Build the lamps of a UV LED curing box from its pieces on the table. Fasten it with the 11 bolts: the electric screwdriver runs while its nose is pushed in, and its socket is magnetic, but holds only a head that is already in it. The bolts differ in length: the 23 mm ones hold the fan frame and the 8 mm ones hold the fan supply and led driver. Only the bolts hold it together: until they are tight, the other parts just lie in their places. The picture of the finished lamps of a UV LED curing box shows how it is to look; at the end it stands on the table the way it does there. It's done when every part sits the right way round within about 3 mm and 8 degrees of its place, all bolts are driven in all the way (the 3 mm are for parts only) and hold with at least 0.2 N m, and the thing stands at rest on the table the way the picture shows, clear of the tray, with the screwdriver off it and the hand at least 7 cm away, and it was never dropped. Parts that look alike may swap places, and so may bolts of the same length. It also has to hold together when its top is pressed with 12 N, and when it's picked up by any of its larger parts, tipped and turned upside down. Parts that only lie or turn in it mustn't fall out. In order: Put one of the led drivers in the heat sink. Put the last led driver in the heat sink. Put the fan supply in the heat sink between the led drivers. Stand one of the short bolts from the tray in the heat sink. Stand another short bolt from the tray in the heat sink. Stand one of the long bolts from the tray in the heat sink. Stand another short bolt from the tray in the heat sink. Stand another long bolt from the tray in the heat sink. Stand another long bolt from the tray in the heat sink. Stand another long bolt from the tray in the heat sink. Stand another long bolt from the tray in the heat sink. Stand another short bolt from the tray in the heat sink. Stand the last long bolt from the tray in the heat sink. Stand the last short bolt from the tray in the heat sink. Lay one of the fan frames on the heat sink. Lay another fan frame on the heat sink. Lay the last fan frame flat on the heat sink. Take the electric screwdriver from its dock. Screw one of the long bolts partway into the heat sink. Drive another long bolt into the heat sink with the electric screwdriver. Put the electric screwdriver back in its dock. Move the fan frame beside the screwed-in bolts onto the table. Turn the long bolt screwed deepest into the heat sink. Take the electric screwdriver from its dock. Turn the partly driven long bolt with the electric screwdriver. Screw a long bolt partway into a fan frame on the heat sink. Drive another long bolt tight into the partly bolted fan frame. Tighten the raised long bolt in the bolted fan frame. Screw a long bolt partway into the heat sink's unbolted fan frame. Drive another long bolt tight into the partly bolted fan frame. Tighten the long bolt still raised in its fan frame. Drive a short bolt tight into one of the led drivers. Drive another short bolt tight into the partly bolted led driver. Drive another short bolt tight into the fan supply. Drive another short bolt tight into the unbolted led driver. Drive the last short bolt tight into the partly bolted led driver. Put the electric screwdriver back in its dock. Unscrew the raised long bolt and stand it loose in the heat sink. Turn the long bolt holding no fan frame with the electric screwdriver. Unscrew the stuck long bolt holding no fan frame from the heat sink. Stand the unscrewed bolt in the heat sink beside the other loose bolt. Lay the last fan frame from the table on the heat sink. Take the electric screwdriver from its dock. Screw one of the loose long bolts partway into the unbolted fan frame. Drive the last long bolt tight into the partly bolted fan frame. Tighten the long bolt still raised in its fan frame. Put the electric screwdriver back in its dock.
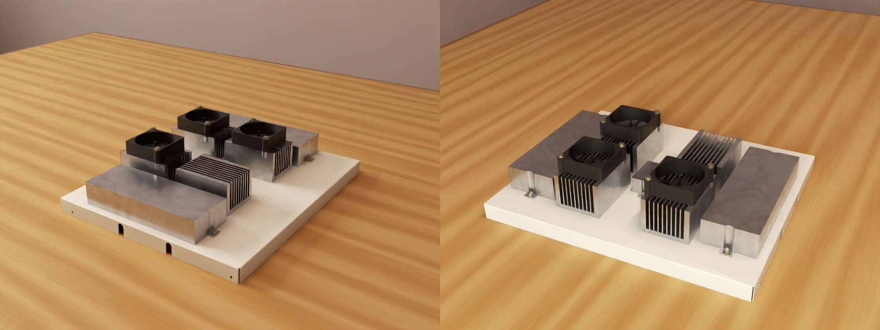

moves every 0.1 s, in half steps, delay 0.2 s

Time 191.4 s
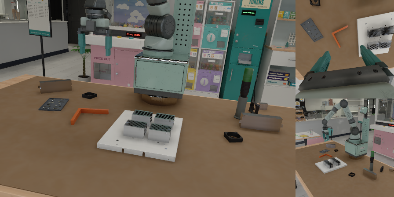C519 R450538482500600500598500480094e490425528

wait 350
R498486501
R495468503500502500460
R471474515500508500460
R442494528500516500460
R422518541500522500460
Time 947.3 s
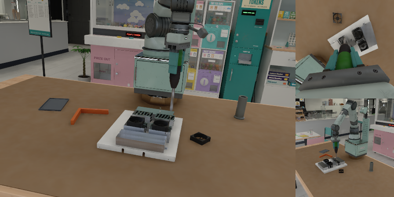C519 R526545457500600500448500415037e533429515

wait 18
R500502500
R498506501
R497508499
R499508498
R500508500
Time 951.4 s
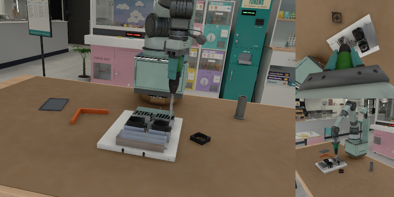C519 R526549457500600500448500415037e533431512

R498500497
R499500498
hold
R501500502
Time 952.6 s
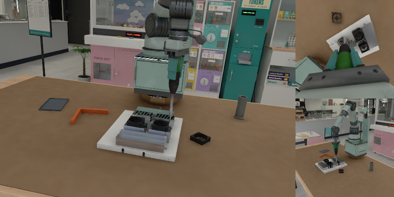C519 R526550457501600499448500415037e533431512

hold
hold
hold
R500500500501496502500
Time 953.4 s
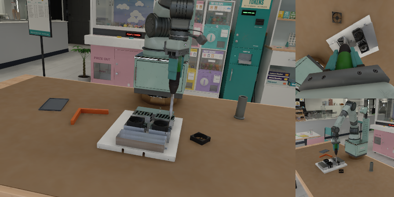C519 R526550457500600500451500413037e533431512

R498500501500468500500
R500500500501464502500
R500498500501464502500
R500496500501462502500
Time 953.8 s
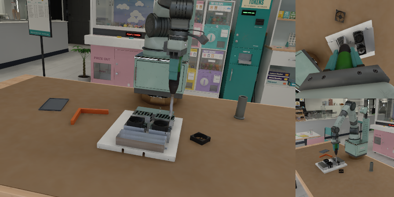C519 R526550457501600499470500405037e531431511

R498498501500464500500
R498500501500464500500
R500502500501464502500
R500502500501464502500
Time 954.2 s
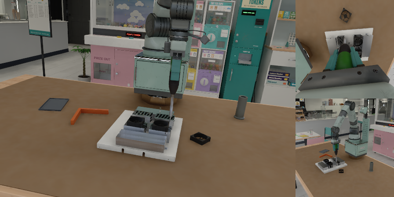C519 R526550457501600499496499400037e529430511

R498502501500464500500
R498500501500464500500
R500500500501464502500
R500500500501464502500
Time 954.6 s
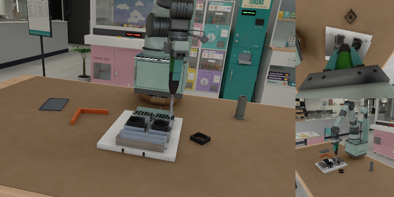C519 R526550457501600499522499403037e527430511

R500500500501464502500
R498500501500464500500
R498500501500464500500
R500500500501468502500
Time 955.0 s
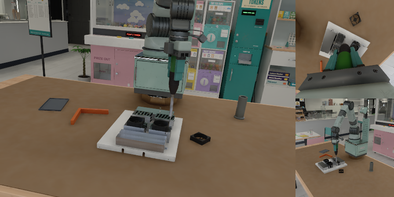C519 R526550457500600500547500412037e525430511

R500500500501474502500
R498500501500480500500
R498500501500484500500
hold
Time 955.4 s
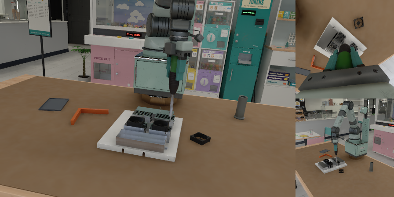C519 R526550457500600500565499424037e523430511

hold
hold
hold
hold
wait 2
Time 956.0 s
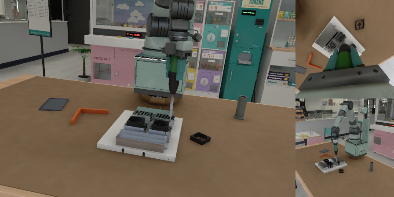C519 R526550457501600500569499427037e523430511

hold
hold
hold
hold
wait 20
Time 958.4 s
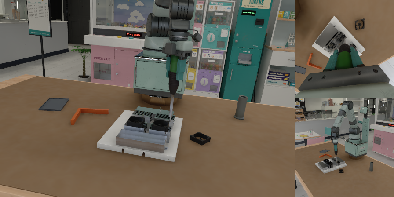C519 R526550457501600500569499427037e523430511

hold
hold
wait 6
R500500500501496502500
R500500500501490502500
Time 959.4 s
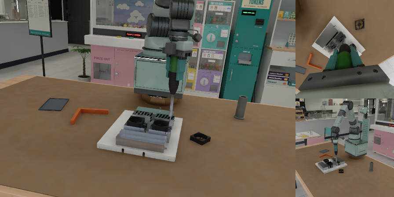C519 R526550457501600500569499427037e523430511

R500500500501484502500
R498500501500478500500
R498500501500470500500
R498500501500466500500
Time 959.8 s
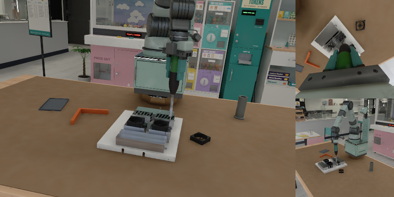C519 R526550457500600500576499435037e523430511

R500500500501462502500
R500500500501462502500
R500500500501460502500
R498500501500460500500
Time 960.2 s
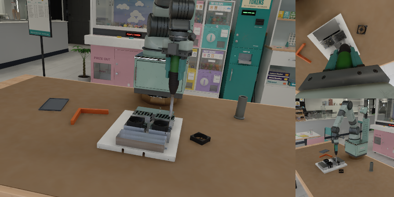C519 R526550457500600500590500456037e521430510

R498500501500466500500
R498500501501470502500
R500500500501476502500
R498498501501482502500
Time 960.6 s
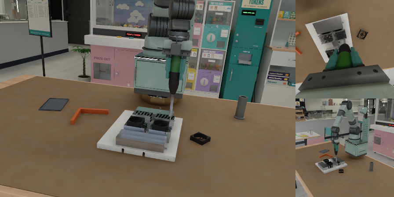C519 R526550457501600500598499481037e519430510

hold
hold
R500498500501500502500
hold
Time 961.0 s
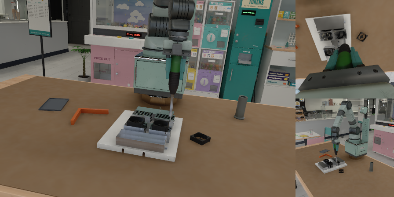C519 R526550457501600499599499488037e518430510

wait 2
R498498501501498502500
R498500501501488502500
R498500501501476502500
R498500501501458502500
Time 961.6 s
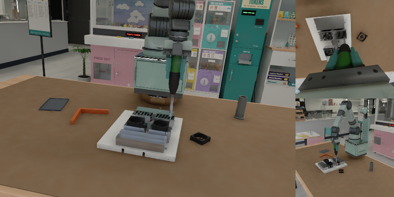C519 R526550457501600500600499492037e518430510

R498500501501442502500
R498500501501424502500
R498500501501410502500
R498500501501404502500
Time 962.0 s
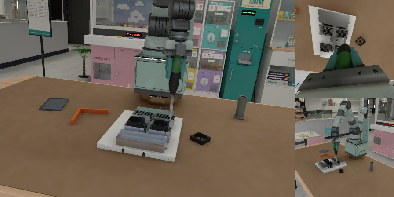C519 R526550457501600499595499531037e515430510

R500500500501404502500
R500500500501402502500
R500500500501402502500
R498500501501408502500
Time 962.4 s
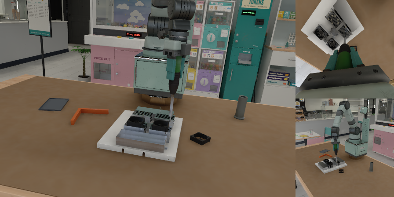C519 R526550457500600500554500584037e510430509

R498500501501422502500
R498500501501436502500
R498500501501452502500
R498498501501470502500
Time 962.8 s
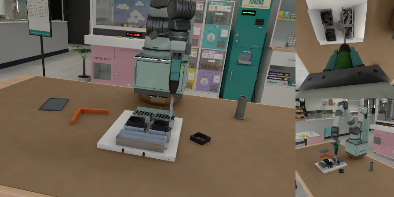C519 R526550457500600500499500600037e506431508

R498500501501486502500
hold
hold
hold
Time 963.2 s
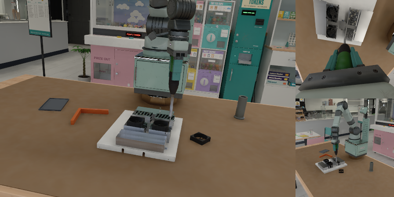C519 R526550457501600500485501599037e504431508

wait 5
R498500501501490502500
R498498501501476502500
R500500500501458502500
R500500500501442502500
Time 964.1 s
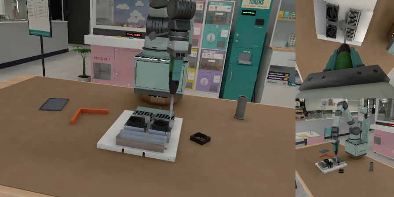C519 R526550457501600499481501598037e504431508

R498500501501426502500
R498498501501414502500
R498498501501406502500
R500500500501402502500
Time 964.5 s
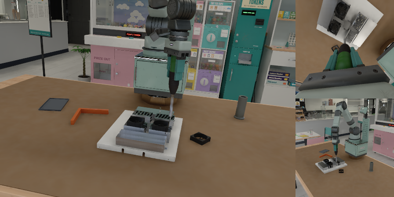C519 R526550457501600499440501580037e499432507

R498500501501402502500
R498500501502402503500
R498500501501408502500
R498498501501418502500
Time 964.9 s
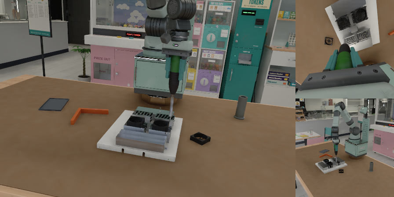C519 R526550457501600499403501523037e493435506

R498500501501434502500
R498500501502452503500
R498500501502468503500
R498498501501484502500
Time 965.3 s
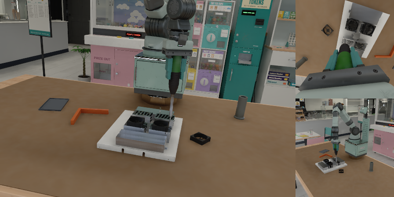C519 R526550457501600499405500470037e487437505

hold
R498500501
R498500501502502503500
hold
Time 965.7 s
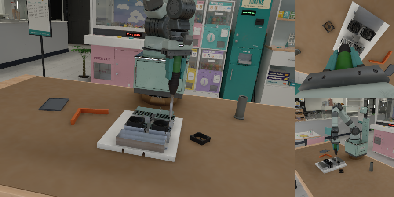C519 R526550457501600499409501459037e486438505

R498500501
hold
hold
hold
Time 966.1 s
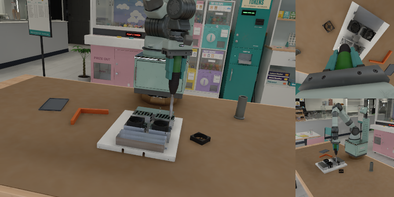C519 R526550457501600500408501460037e486438505

hold
hold
hold
hold
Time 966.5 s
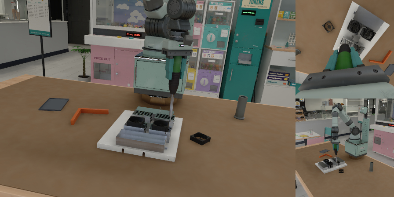C519 R526550457501600500408501460037e486438505

hold
hold
hold
hold
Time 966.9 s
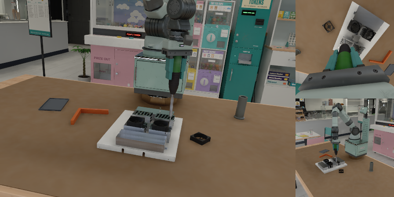C519 R526550457501600500408501460037e486438505

hold
hold
hold
hold
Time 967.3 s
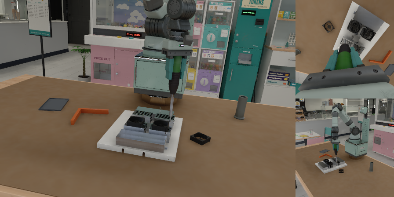C519 R526550457501600500408501460037e486438505

hold
hold
hold
hold
hold
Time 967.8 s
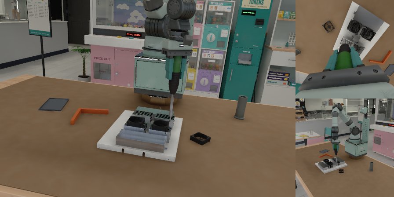C519 R526550457501600500408501460037e486438505

hold
hold
hold
hold
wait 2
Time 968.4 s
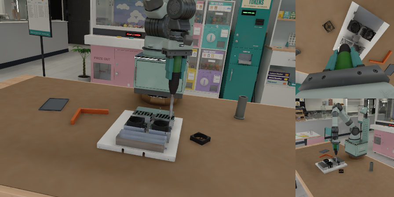C519 R526550457501600500408501460037e486438505

hold
hold
R498498501
R498494501
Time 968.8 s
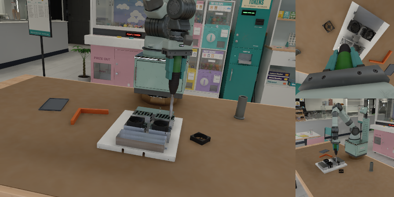C519 R526550457501600500408501460037e486438505

R498490501
R498486501
R498488501502512503500
R502494499500526500500
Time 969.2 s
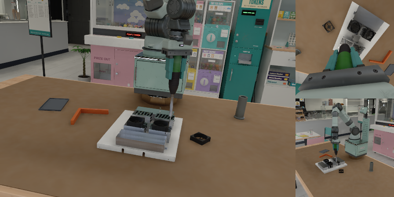C519 R526549457500600500408500460037e486437505

R502498499500546500500
R500498500500562500500
R500496500500580500500
R499496498500596500500
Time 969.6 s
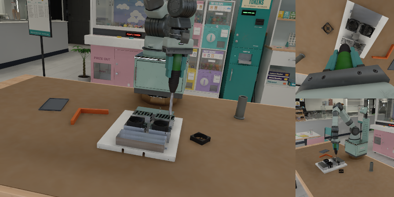C519 R526548457500600501402500482037e490436506

R500498500500604500500
R500498500498606501500
R500498500501606502500
R500496500500606500500
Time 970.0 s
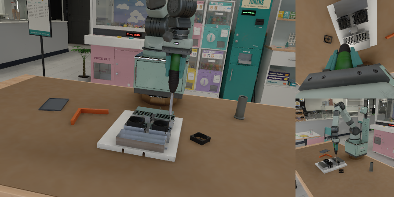C519 R526548457500600500413500549037e497433508

R500496500500608500500
R498496501500608500500
R500498500500606500500
R500498500500608500500
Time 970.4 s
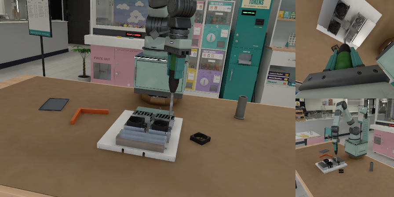C519 R526548457500600500470500595037e504431509

R500498500501606502500
R500496500500606500500
R500498500500604500500
R498498501500606500500
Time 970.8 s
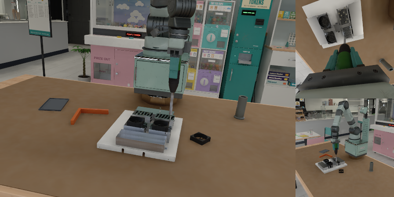C519 R526548457500600500546500589037e510430510

R500498500500608500500
R501496502500608500500
R500496500500606500500
R500496500500608500500
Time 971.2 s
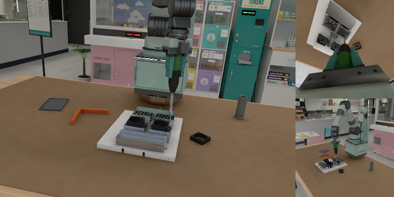C519 R526548457500600500594500534037e515429511

R502498499500608500500
R502498499500608500500
R500498500500606500500
R500496500500608500500
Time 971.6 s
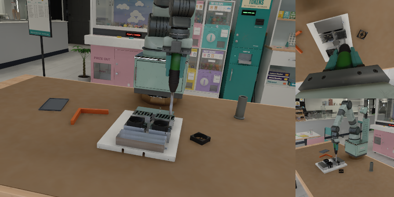C519 R526548457500600500591500459037e520429511

R500496500500608500500
R499498498500606500500
R500498500500606500500
R500498500500608500500
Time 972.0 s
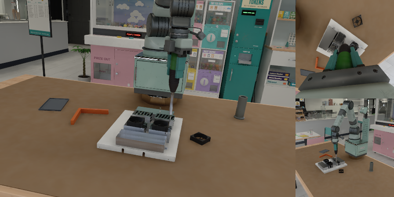C519 R526548457500600500537500407037e525429512

R500498500500608500500
R500498500500606500500
R500498500500606500500
R500498500501608502500
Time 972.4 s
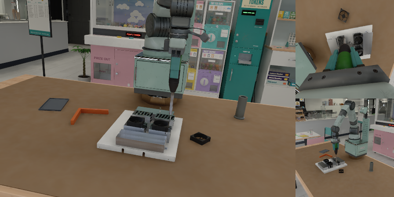C519 R526548457500600500463500407037e531430513

R500498500501606502500
R500496500498606501500
R500498500498596501500
R500498500500582500500e536510502
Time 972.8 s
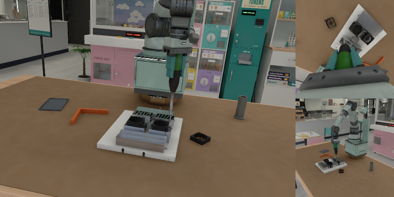C519 R526548456500600500409500459037e537431513

R500498500500562500500e542514501
R500498500500544500500e540514502
R498498501500524500500
R499498498500510500500
